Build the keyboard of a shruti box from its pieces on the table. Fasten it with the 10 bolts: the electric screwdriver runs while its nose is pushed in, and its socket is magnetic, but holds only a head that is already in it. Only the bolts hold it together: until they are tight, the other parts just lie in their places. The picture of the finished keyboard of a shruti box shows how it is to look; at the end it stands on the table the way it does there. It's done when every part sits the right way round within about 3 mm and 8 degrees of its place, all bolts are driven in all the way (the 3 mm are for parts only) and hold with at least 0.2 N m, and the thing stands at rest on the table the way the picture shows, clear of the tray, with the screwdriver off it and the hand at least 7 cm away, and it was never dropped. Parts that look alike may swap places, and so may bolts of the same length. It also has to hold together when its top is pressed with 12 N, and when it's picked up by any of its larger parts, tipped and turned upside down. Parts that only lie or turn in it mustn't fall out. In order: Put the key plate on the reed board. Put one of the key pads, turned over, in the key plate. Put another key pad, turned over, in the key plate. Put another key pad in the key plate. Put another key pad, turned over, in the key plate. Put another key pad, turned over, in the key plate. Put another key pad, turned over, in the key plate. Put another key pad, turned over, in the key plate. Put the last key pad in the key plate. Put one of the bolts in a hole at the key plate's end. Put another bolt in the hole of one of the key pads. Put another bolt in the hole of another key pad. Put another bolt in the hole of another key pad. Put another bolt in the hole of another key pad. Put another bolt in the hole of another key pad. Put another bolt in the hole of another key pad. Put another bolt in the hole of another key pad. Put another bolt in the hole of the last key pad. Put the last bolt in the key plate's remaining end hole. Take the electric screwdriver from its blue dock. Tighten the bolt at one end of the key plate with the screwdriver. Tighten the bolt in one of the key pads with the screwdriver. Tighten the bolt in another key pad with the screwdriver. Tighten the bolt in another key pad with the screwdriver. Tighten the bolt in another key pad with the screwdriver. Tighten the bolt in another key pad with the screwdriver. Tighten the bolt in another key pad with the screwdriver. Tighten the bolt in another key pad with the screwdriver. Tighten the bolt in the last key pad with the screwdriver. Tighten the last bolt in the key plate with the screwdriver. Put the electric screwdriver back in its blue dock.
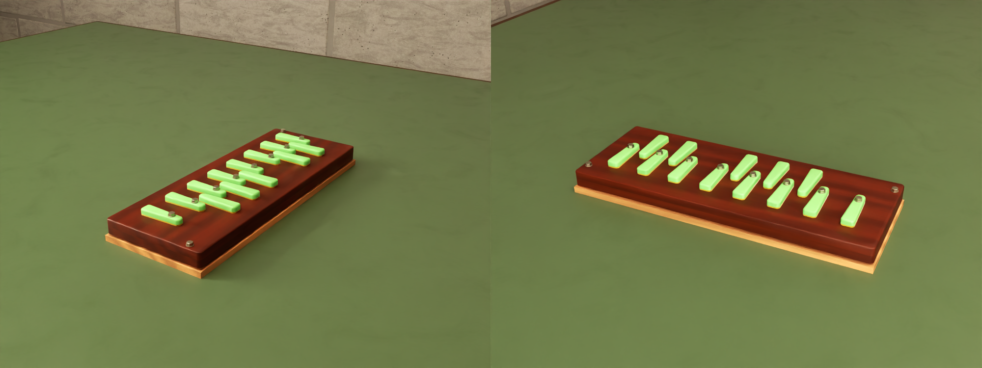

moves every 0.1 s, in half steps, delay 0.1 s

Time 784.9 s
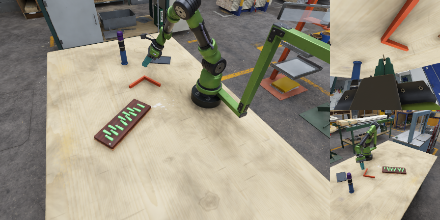C546 R467643474443582491515500401006e520545424

R481498405495436514500
R482500404494436512500
R487502403493434510500
R489502407490434510500
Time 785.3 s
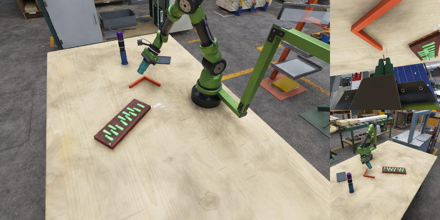C546 R464643456446577465553500415006e521544427

R490504408490436510500
R490504408487436509500
R492504407487434507500
R494506410486432505500
